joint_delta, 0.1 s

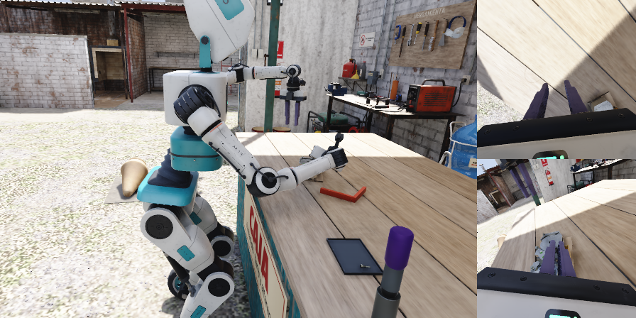R joints 42 12 -35 71 -86 66 -41, 539 86 75, 3 94 -33, 89 -18 -43, 7. L joints 115 65 -108 90 -82 93 78, 478 417 166, 5 2 -100, 81 -59 3, 39. Torso joints 272. Base. Camera 166 -1172 479, 2 95 -31, 100 -2 3

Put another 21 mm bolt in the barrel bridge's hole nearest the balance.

R500496498494498498497493 L499499500499500500499500 B500500500
